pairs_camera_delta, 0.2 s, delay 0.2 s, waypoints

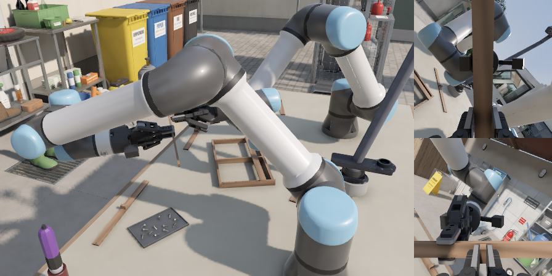R -78 -65 1016, -98 18 -12, -21 -86 46, 7. L -117 -16 989, 98 -16 12, 3 -48 -88, 19. Camera 1454, -2 -88 -47

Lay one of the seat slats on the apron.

R: position x=-1 y=+0 z=+0 rotation rx=-0.5 ry=+0.1 rz=+0.6 grip=-7 | L: position x=+0 y=+0 z=+0 grip=+21
